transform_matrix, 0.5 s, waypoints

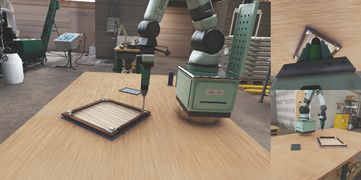R 292 62 193, 0 0 -100, -8 100 0, 35. Camera 373 879 396, -4 -96 -29, -100 3 5
matrix: -0.997 -0.080 -0.003 0.292 -0.080 0.997 -0.003 0.062 0.004 -0.003 -1.000 0.193; gripper: 0.035

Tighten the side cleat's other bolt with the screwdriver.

matrix: -0.997 -0.079 -0.003 0.292 -0.079 0.997 -0.001 0.062 0.004 -0.001 -1.000 0.191; gripper: 0.025
